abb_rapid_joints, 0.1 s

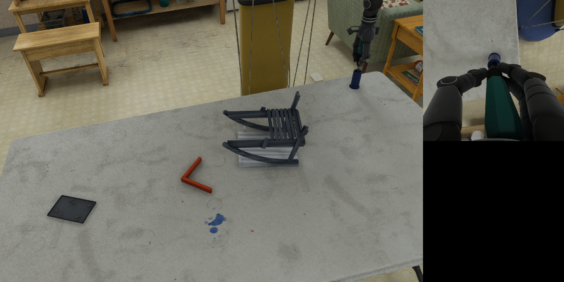R joints 89 -8 -117 102 -66 -7 33, 519 233 150, 2 -1 -100, -97 26 -2, 18, tips 0 -23 176, 15 17 178, -15 19 178. Torso joints 878. Base. Camera 1865 -703 1038, -74 11 -66, 21 97 -7
MoveAbsJ [89.1,-7.7,-116.6,101.9,-65.6,-6.9,33.2], vmax, fine, tool0;
g_MoveTo 18.4;
Set_thumb [0.0,-22.6,175.7];
Set_index [15.2,17.4,177.7];
Set_middle [-15.2,19.2,178.2];
Set_torso [878.0];
Set_base [0.0,0.0,0.0];

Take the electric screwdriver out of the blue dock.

MoveAbsJ [91.4,-6.9,-114.3,103.8,-67.4,-4.9,34.3], vmax, fine, tool0;
g_MoveTo 3.4;
Set_thumb [0.0,-1.5,166.6];
Set_index [15.2,0.4,170.8];
Set_middle [-15.2,0.5,171.1];
Set_torso [876.8];
Set_base [-0.1,0.0,0.0];
